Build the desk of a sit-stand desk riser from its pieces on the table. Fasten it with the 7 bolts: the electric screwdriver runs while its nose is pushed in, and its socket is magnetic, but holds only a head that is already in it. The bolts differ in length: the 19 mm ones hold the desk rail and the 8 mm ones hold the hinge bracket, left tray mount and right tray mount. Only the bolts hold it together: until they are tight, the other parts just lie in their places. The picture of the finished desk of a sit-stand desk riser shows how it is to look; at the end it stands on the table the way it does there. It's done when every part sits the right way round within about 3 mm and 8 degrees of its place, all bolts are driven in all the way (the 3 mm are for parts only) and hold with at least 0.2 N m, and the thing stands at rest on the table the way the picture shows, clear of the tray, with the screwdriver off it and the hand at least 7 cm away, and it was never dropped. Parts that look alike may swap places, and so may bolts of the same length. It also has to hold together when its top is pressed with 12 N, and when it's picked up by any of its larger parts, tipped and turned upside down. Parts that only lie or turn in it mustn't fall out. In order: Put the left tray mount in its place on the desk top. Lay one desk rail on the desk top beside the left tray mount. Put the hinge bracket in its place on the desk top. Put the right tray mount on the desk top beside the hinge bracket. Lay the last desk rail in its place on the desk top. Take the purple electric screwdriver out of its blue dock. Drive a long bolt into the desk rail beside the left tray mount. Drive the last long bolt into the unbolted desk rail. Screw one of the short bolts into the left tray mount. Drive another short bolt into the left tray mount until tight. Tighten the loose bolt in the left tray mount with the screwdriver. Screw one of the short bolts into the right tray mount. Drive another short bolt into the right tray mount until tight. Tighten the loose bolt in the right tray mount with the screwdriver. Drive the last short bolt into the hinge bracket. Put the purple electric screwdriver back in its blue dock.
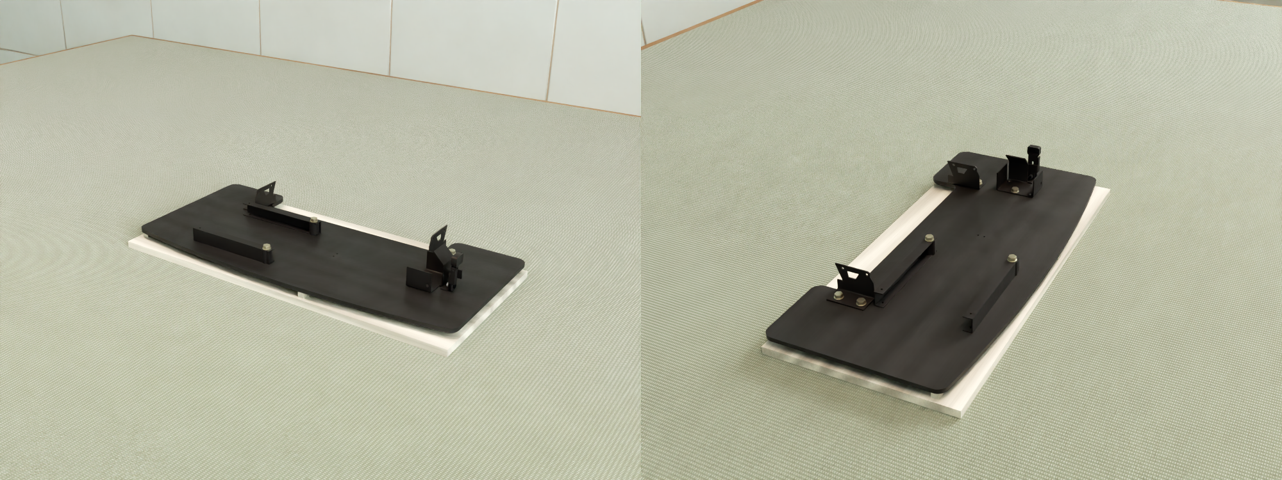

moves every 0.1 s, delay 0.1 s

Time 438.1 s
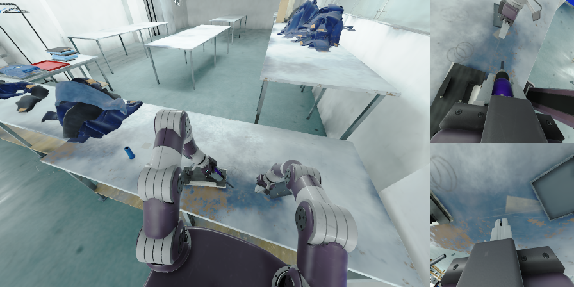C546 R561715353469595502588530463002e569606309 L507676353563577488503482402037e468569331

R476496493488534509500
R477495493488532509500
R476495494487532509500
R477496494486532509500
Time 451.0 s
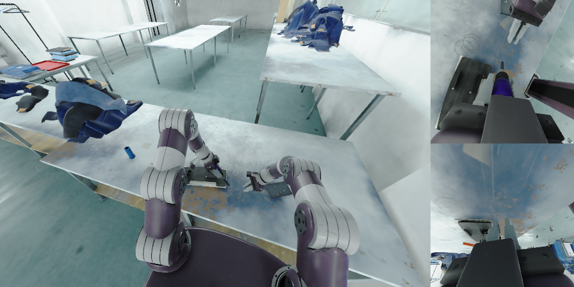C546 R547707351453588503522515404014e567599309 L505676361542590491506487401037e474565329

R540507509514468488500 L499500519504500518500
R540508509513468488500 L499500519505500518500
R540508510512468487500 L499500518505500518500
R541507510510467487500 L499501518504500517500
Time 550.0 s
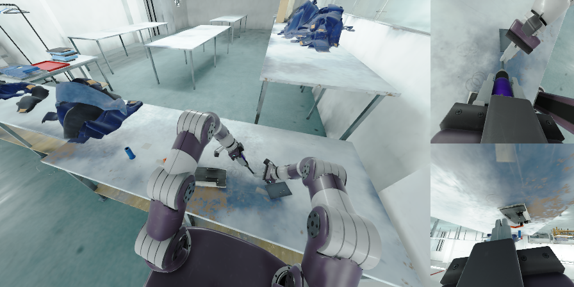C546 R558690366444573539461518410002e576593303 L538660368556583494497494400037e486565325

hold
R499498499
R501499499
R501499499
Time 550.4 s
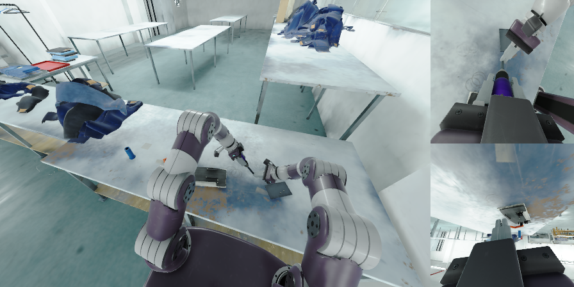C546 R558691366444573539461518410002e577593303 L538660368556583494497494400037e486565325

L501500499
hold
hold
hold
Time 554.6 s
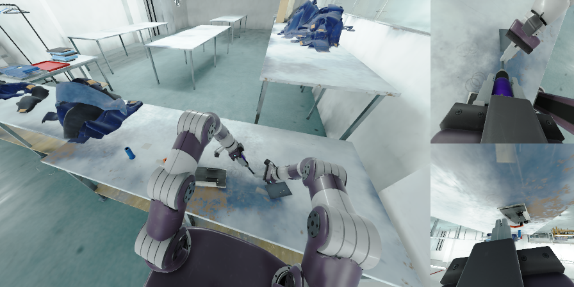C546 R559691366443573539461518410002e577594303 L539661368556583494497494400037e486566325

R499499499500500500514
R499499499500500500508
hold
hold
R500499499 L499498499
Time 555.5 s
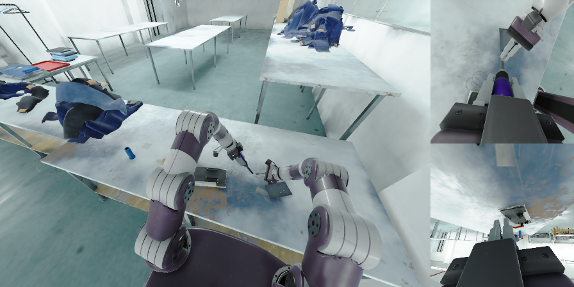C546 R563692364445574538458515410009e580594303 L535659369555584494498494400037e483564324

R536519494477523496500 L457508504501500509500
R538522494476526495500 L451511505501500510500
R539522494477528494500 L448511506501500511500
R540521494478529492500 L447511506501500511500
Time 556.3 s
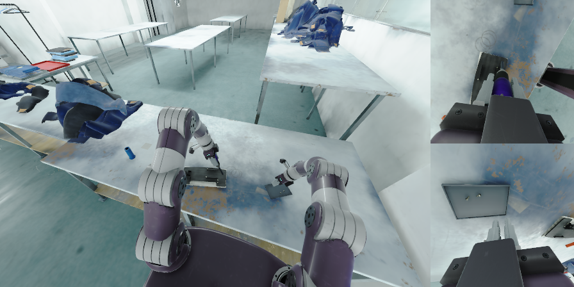C546 R596709360479597514406484469014e587604309 L495669373529596497499497400037e470564327

R536520494487529487500 L448510507502500511500
R530520495490525488496 L449510506502500511500
R519519497494516492500 L448510505501500511500
R509517498498508495500 L448509505501500511500
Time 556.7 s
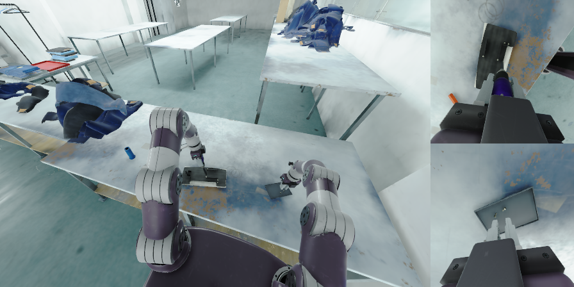C546 R610718358497600501400497509015e588616311 L474673376513599498499498400037e463566330

R502510499 L455509505501500510500
R500503499 L464509504502500509500
L477511502
R500499499500500500500 L489512500
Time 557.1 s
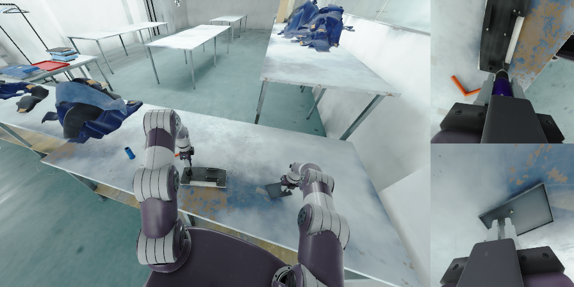C546 R611722358500600500401500513015e588618311 L456678379501600500499500400037e459569332

L497508499500501501500
L500502499
hold
hold
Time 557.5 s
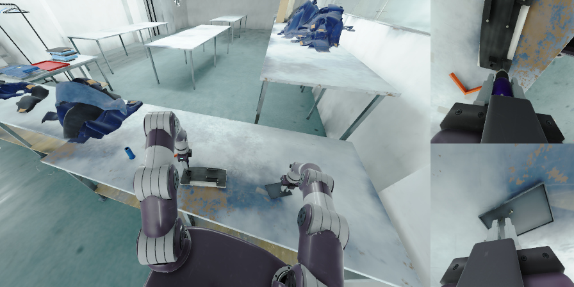C546 R611722358500600500401500513015e588618311 L455682379500600500499500400037e458571333

hold
hold
hold
hold
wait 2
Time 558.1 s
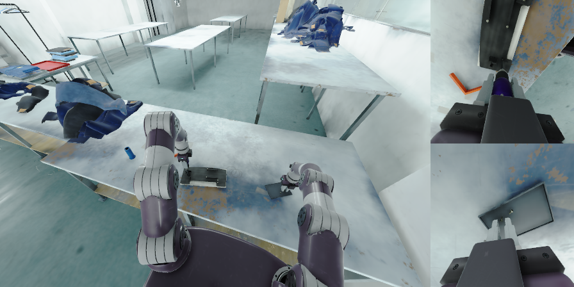C546 R611722358500600500401500513015e588618311 L455682379500600500499500400037e458571333

hold
hold
hold
hold
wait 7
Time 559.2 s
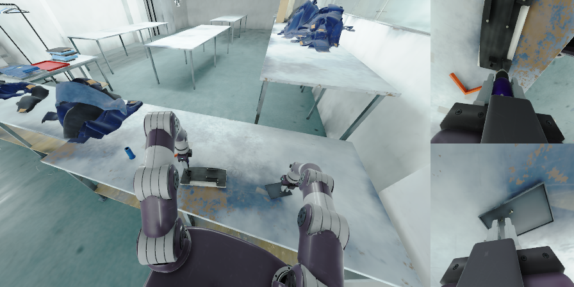C546 R611722358500600500401500513015e588618311 L455682379500600500499500400037e458571333

hold
hold
hold
hold
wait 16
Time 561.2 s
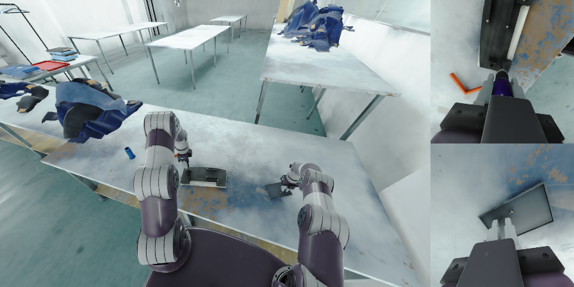C546 R611722358500600500401500513015e588618311 L455682379500600500499500400037e458571333

L500499499
R500502499 L500503498
R501505498500501500500 L500508498e500505508
R501506498 L500509499
R500505499 L499508499
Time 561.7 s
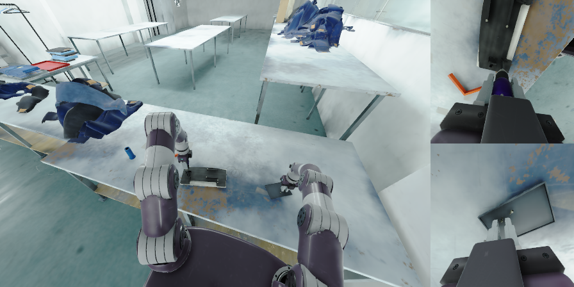C546 R611725358500600500401500514015e588622311 L455686379500600500499500400037e458574335

R499504498 L499506498
R500500499501500500485 L499503499
L500501499
R500499498 L500500499
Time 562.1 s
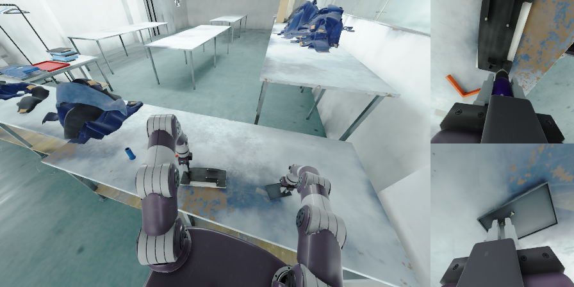C546 R611727358500600500401500514006e588623311 L454689379500600500499500400037e458576336

L500499499
hold
hold
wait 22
R500498499500498500500 L500500499
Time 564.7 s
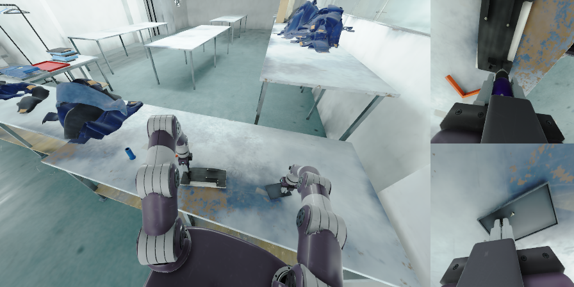C546 R611727358500600500401500514006e588623311 L454689379500600500499500400037e458576336

R500497500500495500500 L500501499
R500497500500491500500
R501498500500488500500
R501498501500486500500
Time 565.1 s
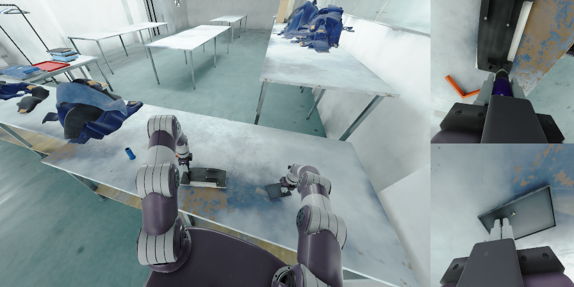C546 R611726358500600500400500502006e588623311 L454690379500600500499500400037e458577337

R501499501500484500500
R500499501500483500500
R501499501500483500500
R501498501500485500500 L500500499
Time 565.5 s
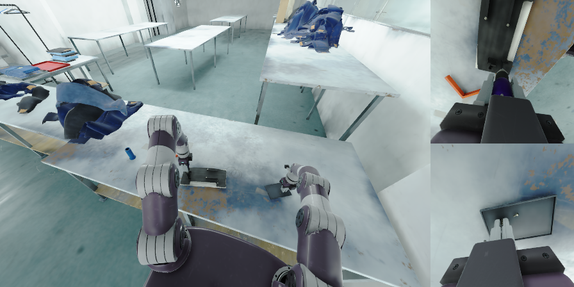C546 R612726359500600500402500481006e588624311 L454690379500600500499500400037e458577337

R501499501501487500500
R500501500501490500500
R500502499500493500514
R500501499500496500505
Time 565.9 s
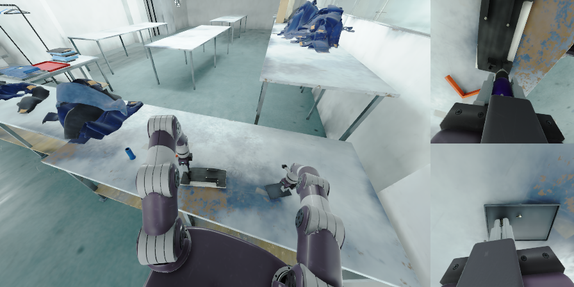C546 R612726360500600500407500463011e588626311 L454690379499600500499500400037e458577337

hold
R500499499500500500500
R500498499
R500495498500502500500
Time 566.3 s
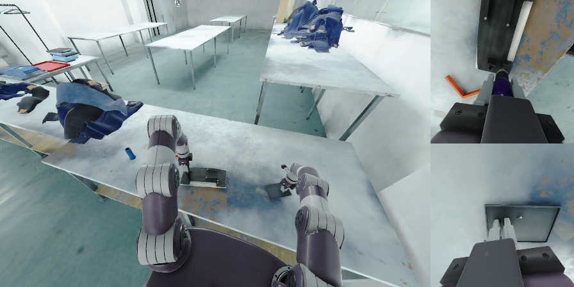C546 R612727360500600500408500461011e588626311 L454690379499600500499500400037e458577337

R500491498500504500500
R499492495500508500500
R500495494500513500500
R500498492500516500500
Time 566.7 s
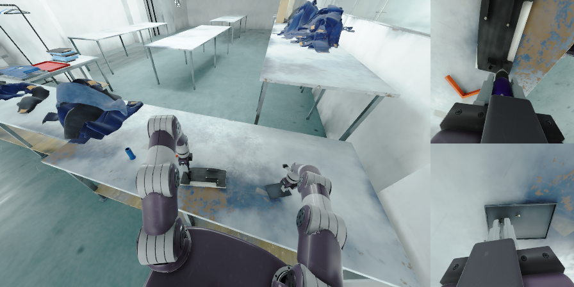C546 R612724359500600500404500473011e588622311 L454690379499600500499500400037e458577337

R500499492500516500500
R500499492500516500500
R500498493500515500500
R500499494500511500500
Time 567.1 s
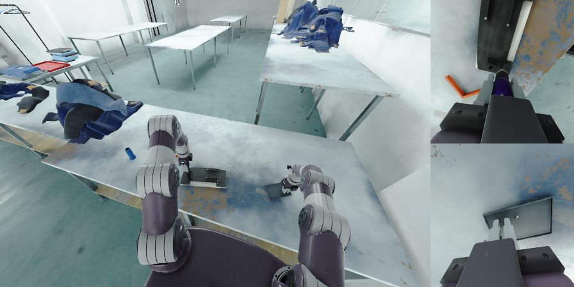C546 R612724356500600500400500496011e589619310 L454690379499600500499500400037e458577337

R500499496500507500500
hold
R500499498500501500500
hold
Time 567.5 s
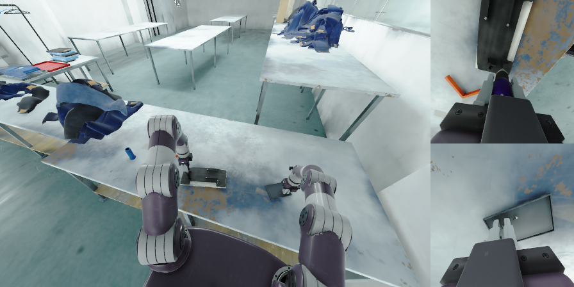C546 R612724355500600500400500502011e589618310 L454690379499600500499500400037e458577337

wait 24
L500499500
R500500499500497500500 L501499501
R500500499500494500500
R501500499500492500500 L499498500
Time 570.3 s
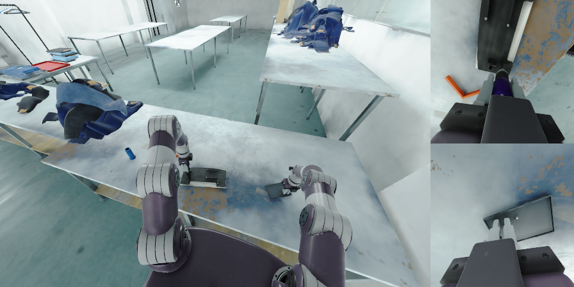C546 R613724355500600500400500498011e589618310 L455690379499600499499499400037e458577337

R502501499500491500500 L498498499
R501502499500492500500 L498498498
R501503499500495500500 L499498497
R501503499 L500498497
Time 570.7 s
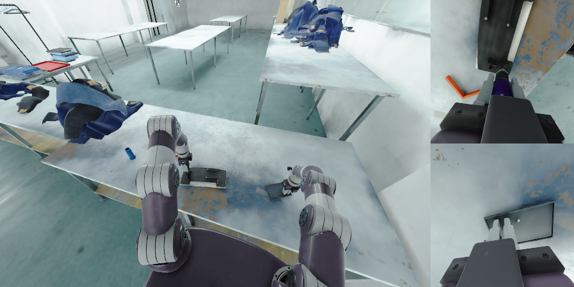C546 R613725355500600500401500487011e590620310 L454690379500600500498500400037e457577336

R501504499 L502498498
L503498499
R500500499500500500489 L503498500
L502499501
